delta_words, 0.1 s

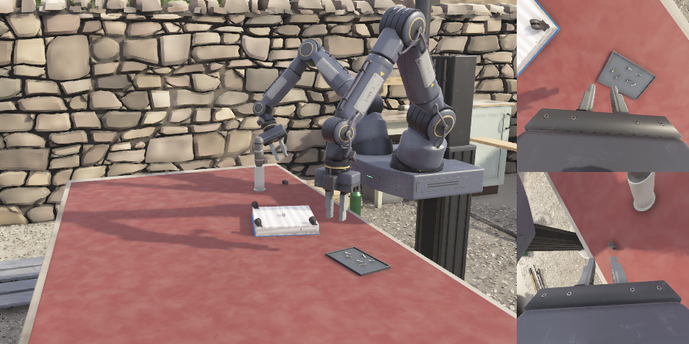R 88 418 2008, 33 83 -45, -88 44 17, 28. L 199 418 1233, 0 100 0, 77 1 -64, 28. Base. Camera 531, 0 24 97, 100 2 0

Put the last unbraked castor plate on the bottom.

R left 2 down 8 near 5 tipnear 10 ccw 13 tipleft 6 L right 0 tipaway 0 B500500500
